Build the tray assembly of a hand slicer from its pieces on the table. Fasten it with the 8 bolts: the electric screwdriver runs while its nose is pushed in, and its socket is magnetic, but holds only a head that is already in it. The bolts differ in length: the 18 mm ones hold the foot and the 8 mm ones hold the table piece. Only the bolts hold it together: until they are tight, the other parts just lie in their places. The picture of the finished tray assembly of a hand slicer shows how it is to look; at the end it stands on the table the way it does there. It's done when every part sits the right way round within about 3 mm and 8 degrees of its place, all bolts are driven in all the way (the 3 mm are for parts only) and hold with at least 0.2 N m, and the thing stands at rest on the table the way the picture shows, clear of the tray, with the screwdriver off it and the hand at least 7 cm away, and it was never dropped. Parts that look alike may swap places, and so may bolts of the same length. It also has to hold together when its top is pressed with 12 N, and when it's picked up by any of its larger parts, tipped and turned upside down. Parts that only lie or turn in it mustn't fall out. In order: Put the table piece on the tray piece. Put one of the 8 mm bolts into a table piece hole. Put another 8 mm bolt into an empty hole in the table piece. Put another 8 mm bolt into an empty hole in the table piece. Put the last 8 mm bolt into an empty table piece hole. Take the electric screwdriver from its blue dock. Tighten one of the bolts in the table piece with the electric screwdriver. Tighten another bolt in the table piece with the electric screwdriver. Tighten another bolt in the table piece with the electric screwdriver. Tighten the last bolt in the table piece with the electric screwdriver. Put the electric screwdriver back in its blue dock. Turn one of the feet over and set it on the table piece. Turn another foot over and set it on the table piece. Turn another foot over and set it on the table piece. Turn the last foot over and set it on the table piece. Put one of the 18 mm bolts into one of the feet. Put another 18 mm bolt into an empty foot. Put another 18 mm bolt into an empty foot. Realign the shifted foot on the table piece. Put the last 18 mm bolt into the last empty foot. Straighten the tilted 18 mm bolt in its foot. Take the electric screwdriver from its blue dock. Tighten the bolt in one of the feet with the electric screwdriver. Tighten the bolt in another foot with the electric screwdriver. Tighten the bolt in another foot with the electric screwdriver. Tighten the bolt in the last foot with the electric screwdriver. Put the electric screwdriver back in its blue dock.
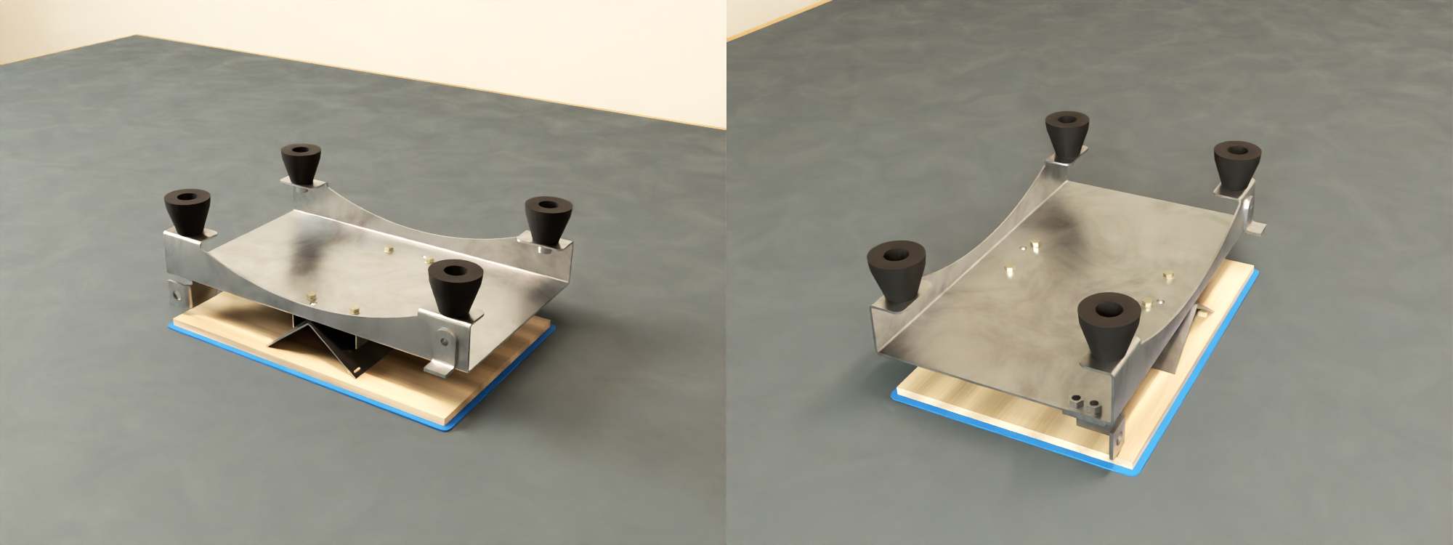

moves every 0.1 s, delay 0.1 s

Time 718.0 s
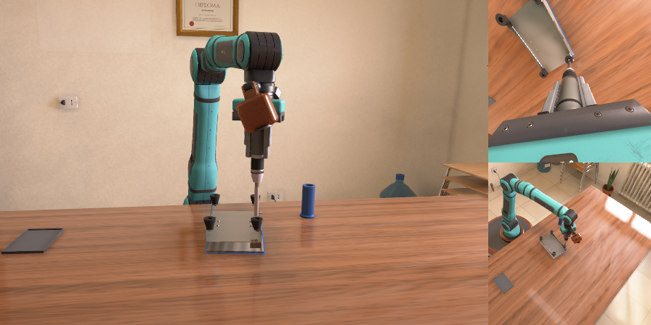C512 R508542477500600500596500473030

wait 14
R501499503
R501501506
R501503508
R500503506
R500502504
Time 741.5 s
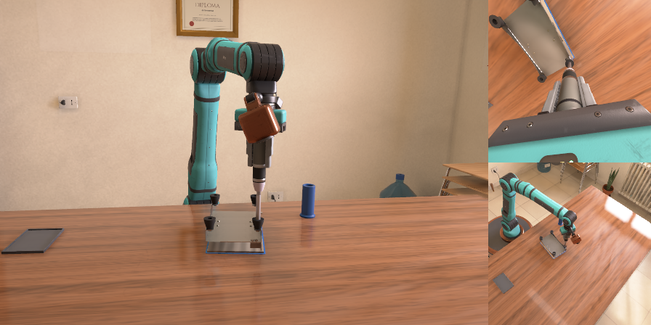C512 R510548479500600500596500473030

hold
hold
hold
hold
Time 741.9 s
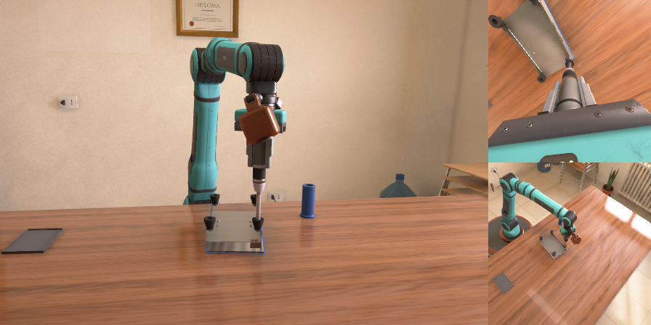C512 R510548479500600500596500473030

hold
R500503501
hold
hold
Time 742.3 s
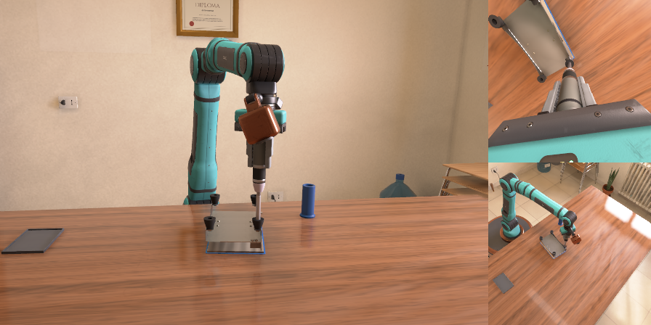C512 R510548479500600500596500473030

hold
hold
hold
hold
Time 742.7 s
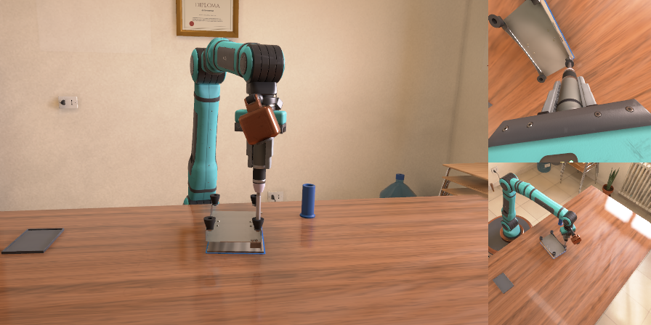C512 R510549479500600500597500474030

hold
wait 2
R500500501
R500495501
R500486501
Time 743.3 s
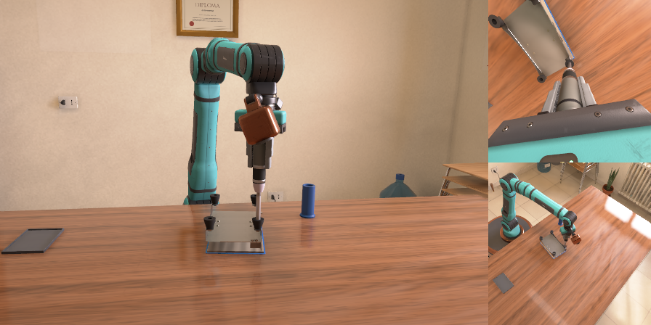C512 R510549479500600500596500473030

R501475502
R505465509
R513462523
R522470537
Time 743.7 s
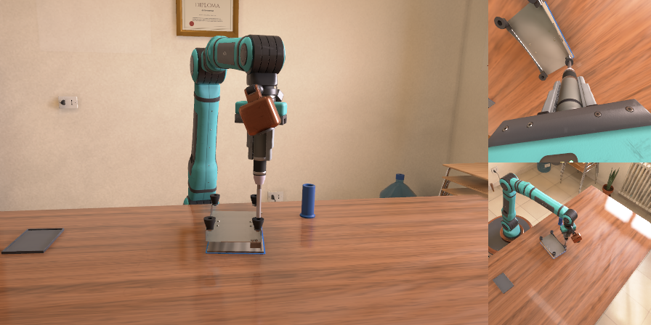C512 R510542479500600500596500473030

R529481547
R532490552
R533494554
R532494554
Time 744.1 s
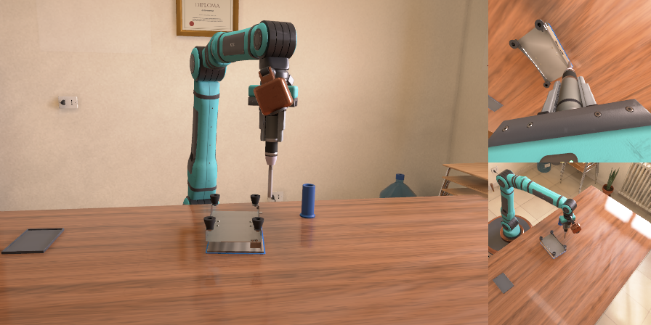C512 R517535491500600499596500473030

R530495554
R529497553
R529497553
R531497552
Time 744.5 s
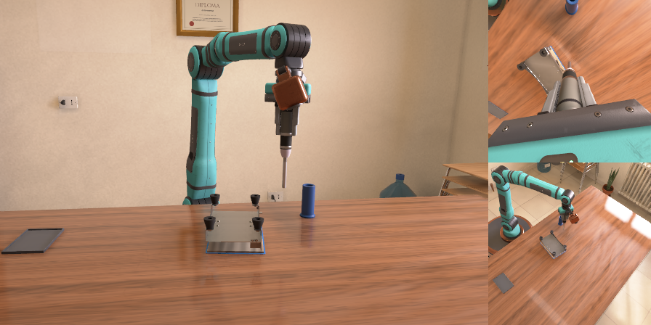C512 R529534512499600499596500473030

R533497552
R534497553
R534498554
R532501551
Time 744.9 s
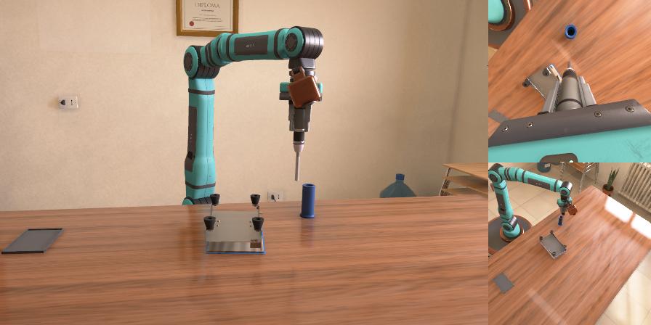C512 R539533528499600499596500473030

R526506543
R518511530
R509512517
R503511508
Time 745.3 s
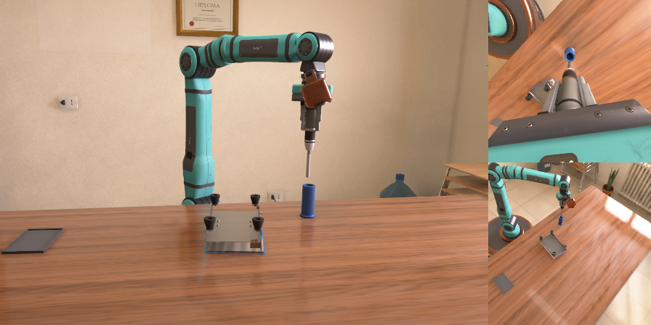C512 R549535545499600499596500473030

hold
hold
hold
hold
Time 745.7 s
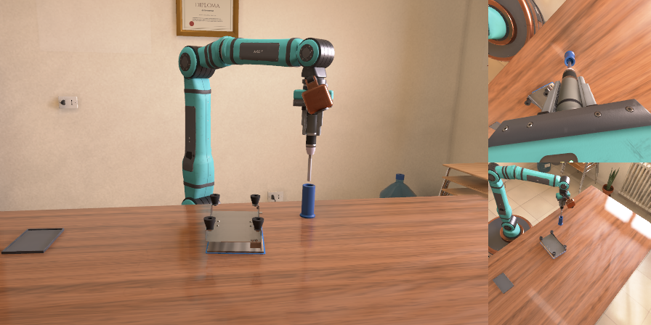C512 R551538548500600499596500473030

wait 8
R499499500
R499502500
R499508500
R500518501
R500526501
R500533501
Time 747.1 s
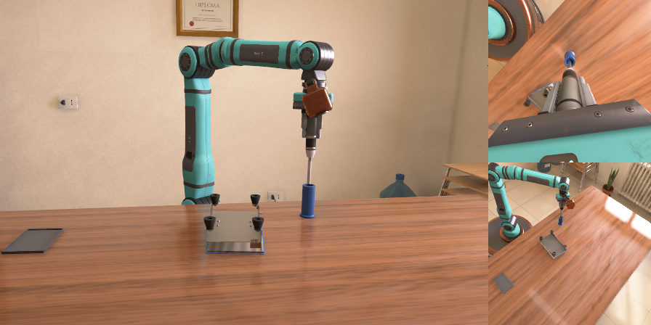C512 R551542548500600499596500473030

R499536500
R499536501
R499533501
R499526502
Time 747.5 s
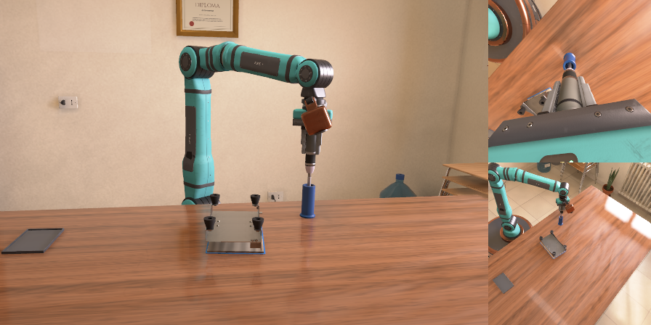C512 R551554548500600499596500473030

R499520501
R499513501
R499508500
R499504500
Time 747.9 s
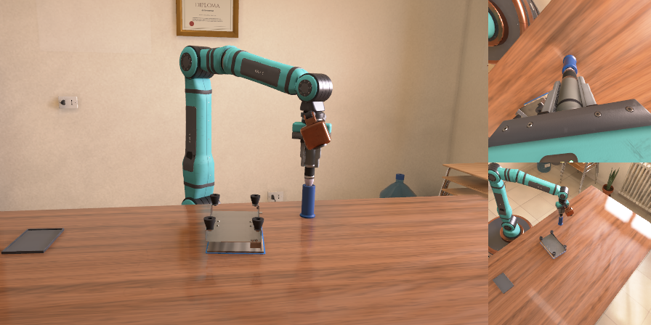C512 R551563548500600499596500473030

R499502500
hold
R500500501
hold
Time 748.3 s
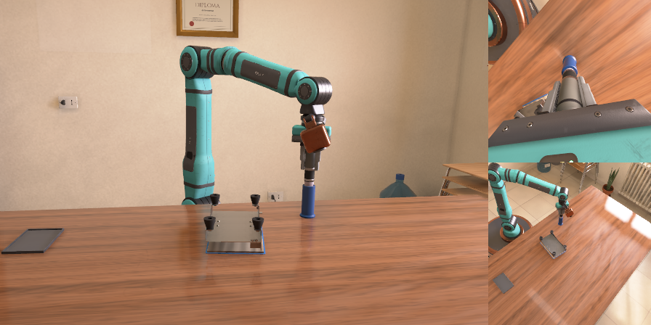C512 R551565548500600499596500473030

hold
hold
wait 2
R499500501500500500517
hold
